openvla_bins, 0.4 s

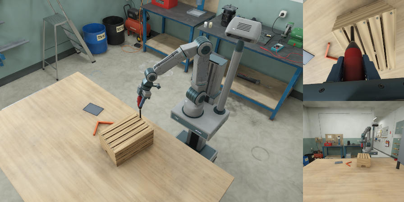R -78 12 1507, -33 78 54, 40 63 -66, 37. Base. Camera 1351, 2 -73 -68

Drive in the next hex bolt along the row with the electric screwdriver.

128 128 128 128 128 128 61 128 128 128
